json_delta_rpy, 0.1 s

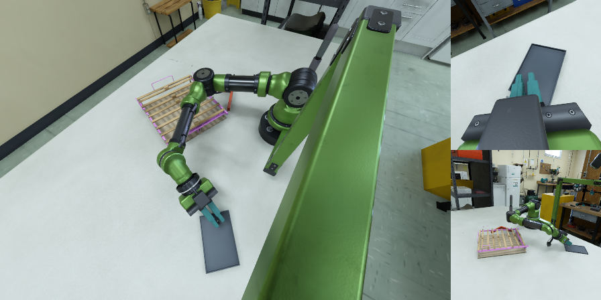R 47 430 38, -77 27 -57, 33 94 0, 11. Camera 12 444 528, 23 -41 -88, -87 -49 0

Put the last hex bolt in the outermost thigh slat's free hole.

{"arm": {"position": {"x": 0.0, "y": 0.0, "z": -2.0}}}
